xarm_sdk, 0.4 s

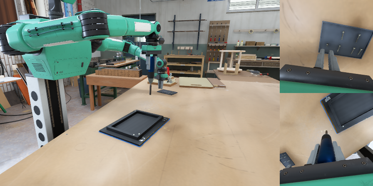R 546 200 271, 0 0 -100, -42 -91 0, 34. L 454 639 42, 0 0 -100, 96 -28 0, 12. Base. Camera 913 -687 391, -43 86 -28, 90 44 0
right.set_servo_cartesian([545.7, 200.2, 270.7, 179.8, 0.1, -24.9])
right.set_gripper_position(267)
left.set_servo_cartesian([454.4, 638.7, 42.1, -179.9, 0.1, 73.8])
left.set_gripper_position(94)
base.move(0.0, 0.0, 0.0)

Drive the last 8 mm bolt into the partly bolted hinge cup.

right.set_servo_cartesian([545.8, 200.3, 272.2, 179.8, 0.1, -24.9])
right.set_gripper_position(1)
left.set_servo_cartesian([455.5, 639.7, 27.5, -180.2, -0.2, 73.8])
